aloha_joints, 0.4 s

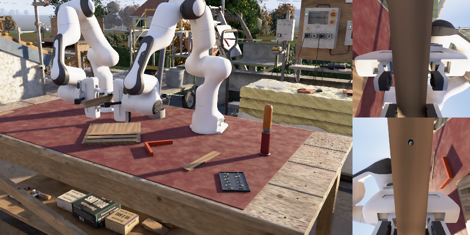R joints -14 24 38 141 106 70 -76, 440 0 949, 0 100 0, 0 0 -100, 50. L joints 8 15 15 149 110 81 -76, 406 21 949, 0 -100 0, -1 0 100, 33. Camera 1625 1195 1341, -80 -52 -28, -55 84 1
[0.133, 0.263, 0.254, 2.593, 1.918, 1.406, -1.327, 0.42, -0.252, 0.413, 0.658, 2.463, 1.852, 1.227, -1.324, 0.63]

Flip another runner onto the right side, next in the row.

[0.121, 0.255, 0.244, 2.603, 1.893, 1.413, -1.323, 0.01, -0.269, 0.397, 0.650, 2.480, 1.835, 1.244, -1.319, 0.63]
